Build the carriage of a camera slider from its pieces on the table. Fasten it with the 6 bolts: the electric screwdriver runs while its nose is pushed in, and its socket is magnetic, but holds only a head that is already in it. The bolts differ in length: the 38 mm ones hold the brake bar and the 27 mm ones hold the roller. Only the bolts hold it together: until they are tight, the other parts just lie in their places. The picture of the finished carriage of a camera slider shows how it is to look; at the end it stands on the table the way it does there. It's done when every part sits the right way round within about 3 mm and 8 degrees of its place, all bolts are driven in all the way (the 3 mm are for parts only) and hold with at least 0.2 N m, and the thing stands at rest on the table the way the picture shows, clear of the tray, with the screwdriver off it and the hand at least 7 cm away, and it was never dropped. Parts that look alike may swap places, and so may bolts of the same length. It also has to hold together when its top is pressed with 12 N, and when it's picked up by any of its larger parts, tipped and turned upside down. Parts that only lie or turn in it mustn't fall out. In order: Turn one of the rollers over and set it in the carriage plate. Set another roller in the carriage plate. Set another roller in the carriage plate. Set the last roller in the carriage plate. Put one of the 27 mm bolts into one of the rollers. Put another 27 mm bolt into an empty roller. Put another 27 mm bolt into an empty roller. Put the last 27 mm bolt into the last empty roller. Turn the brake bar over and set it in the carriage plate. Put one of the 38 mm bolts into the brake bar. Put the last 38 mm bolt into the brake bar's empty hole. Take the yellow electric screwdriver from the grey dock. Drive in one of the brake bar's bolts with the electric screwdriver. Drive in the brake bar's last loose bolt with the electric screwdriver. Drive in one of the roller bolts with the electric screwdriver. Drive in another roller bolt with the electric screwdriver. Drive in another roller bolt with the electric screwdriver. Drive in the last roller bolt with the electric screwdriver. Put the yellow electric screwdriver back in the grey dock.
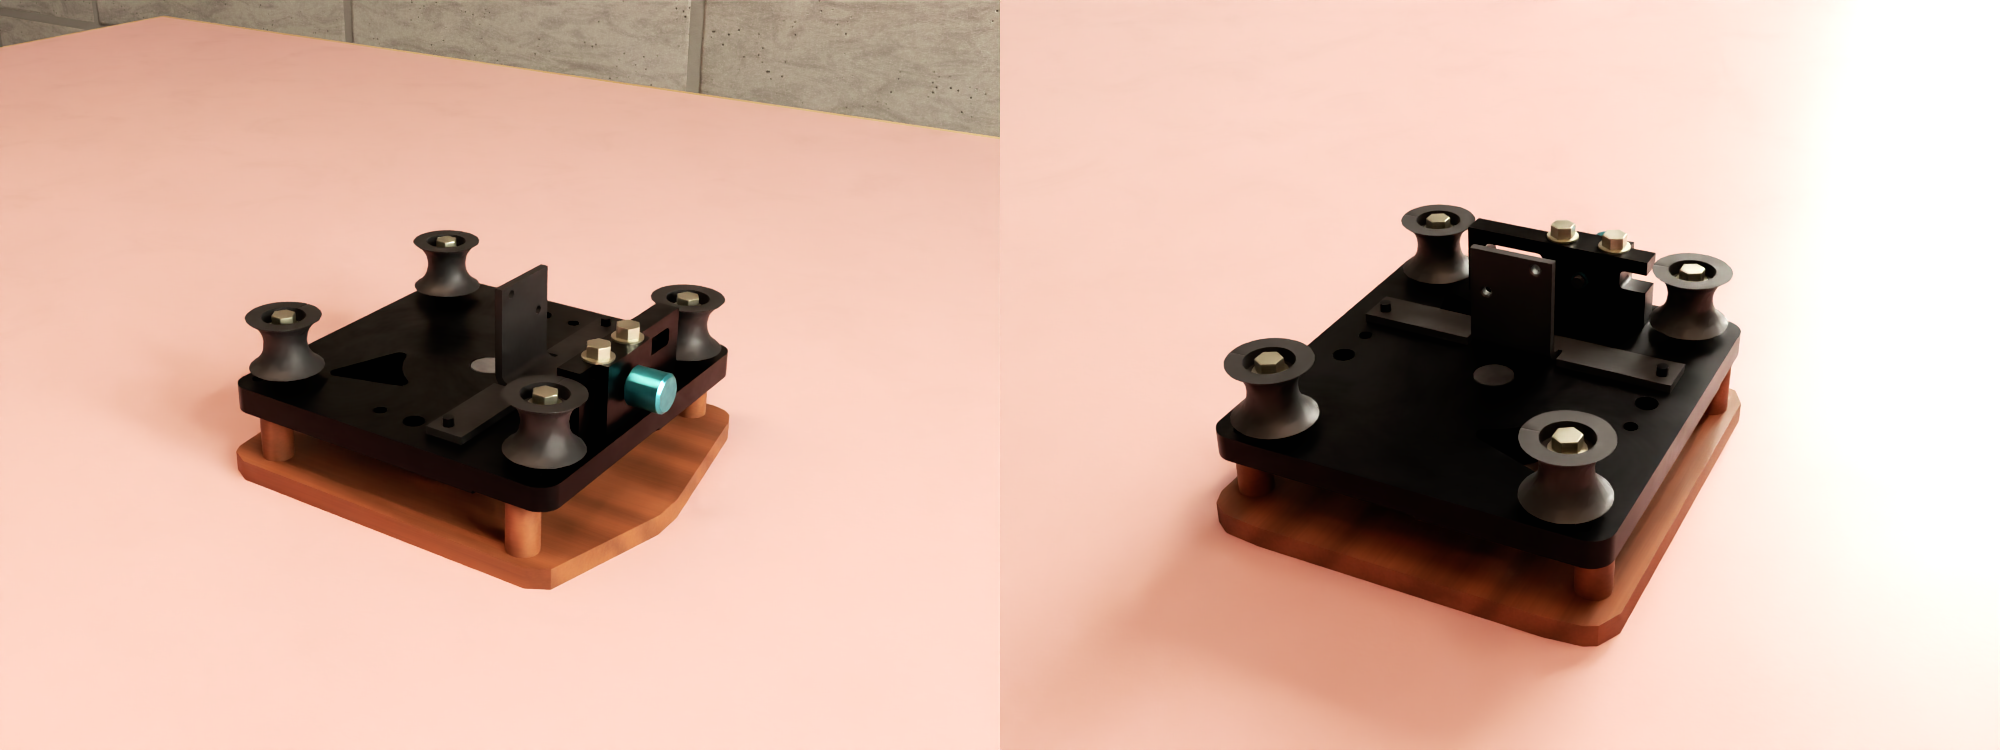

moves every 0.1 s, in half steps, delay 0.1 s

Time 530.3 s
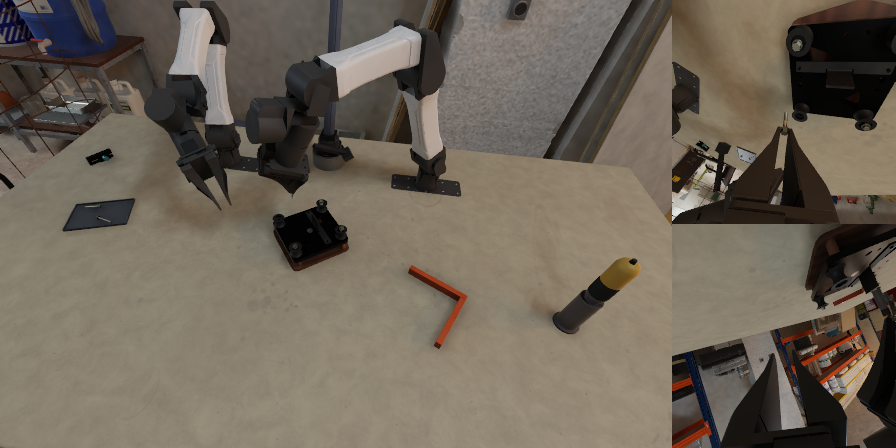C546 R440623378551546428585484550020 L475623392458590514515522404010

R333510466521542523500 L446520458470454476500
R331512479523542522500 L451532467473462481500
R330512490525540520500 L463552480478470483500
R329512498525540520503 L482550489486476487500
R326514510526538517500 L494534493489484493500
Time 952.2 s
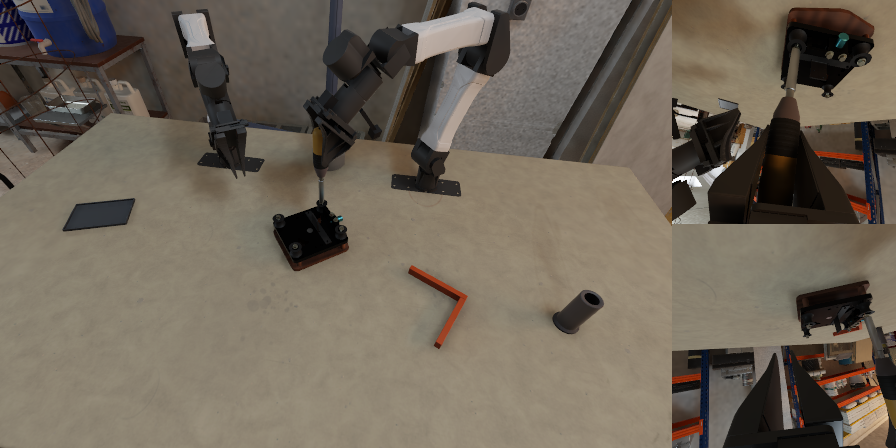C546 R446622404537562431588501548016 L492608399434570471539499408034

hold
hold
hold
hold
hold
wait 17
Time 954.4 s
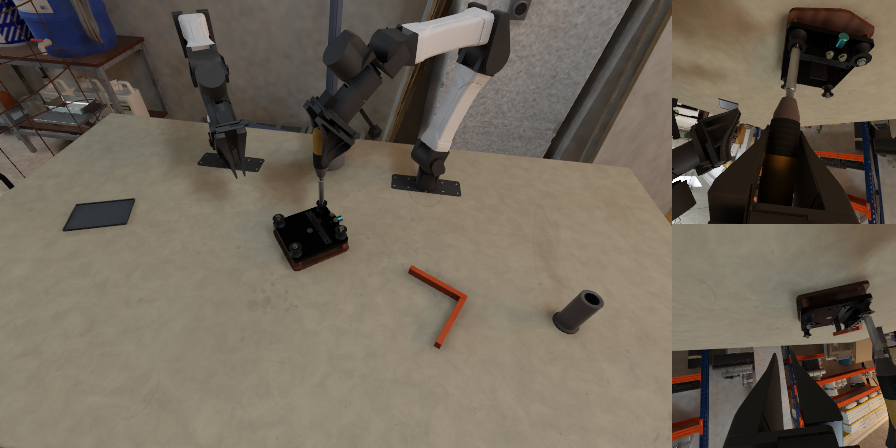C546 R446622404537562431588501548016 L492608399434570471539499408034

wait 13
L488488493497500505500
L497506497501500498500
L507526504503500491500
L519544509508500483500
L529560514512502476500
L541572519514502469500
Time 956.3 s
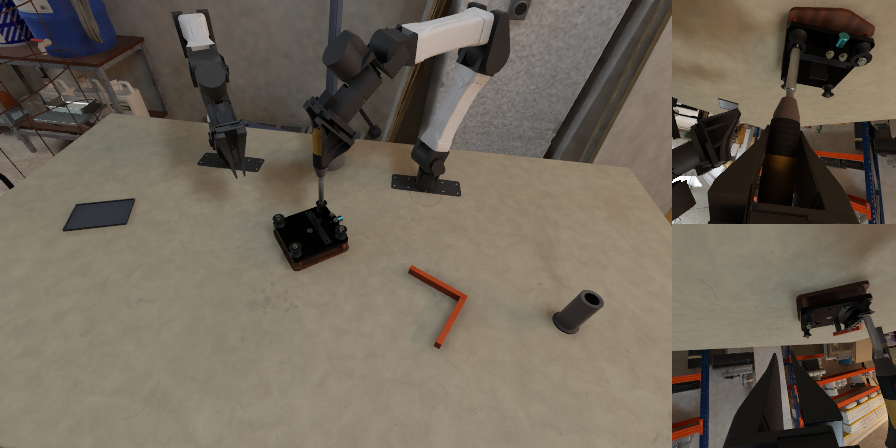C546 R446622404537562431588501548016 L492608399434570471539499408034

L548582521516502464500
L549584523518502463500
L551584525
hold
L549572523
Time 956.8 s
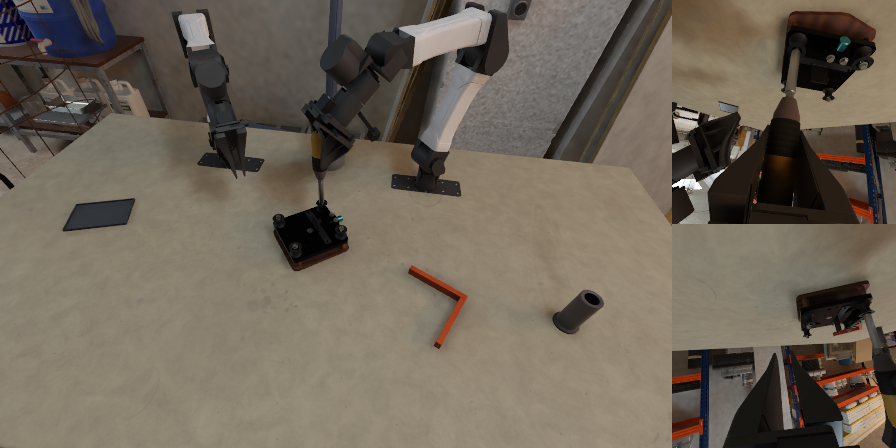C546 R446622404537562431588501548016 L492610399436571472539499408034

hold
hold
hold
hold
hold
